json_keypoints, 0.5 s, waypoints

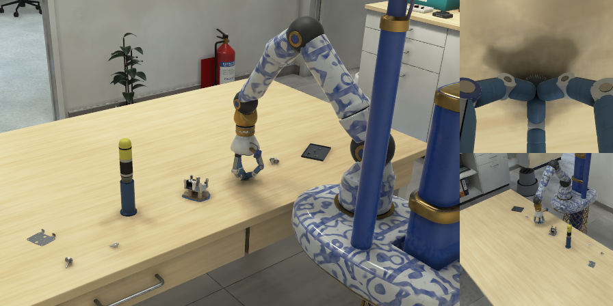R 476 75 8, -5 1 -100, 69 72 -3, 3, tips 0 -10 133, 9 5 133, -8 5 133. Base. Camera -785 1140 884, 71 -56 -43, -61 -79 3
{"arm": {"points": [482.4, 74.0, 128.1, 467.9, 66.8, 8.6, 484.2, 83.6, 7.9], "thumb": [0.0, -9.8, 132.7], "index": [8.5, 4.8, 133.0], "middle": [-8.3, 4.7, 132.8]}, "base": [0.0, 0.0, 0.000]}

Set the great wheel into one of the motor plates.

{"arm": {"points": [482.7, 74.7, 138.8, 469.5, 68.7, 19.3, 483.4, 83.1, 18.7], "thumb": [0.0, -0.8, 125.7], "index": [-4.4, -3.2, 122.0], "middle": [3.7, -2.3, 122.8]}}
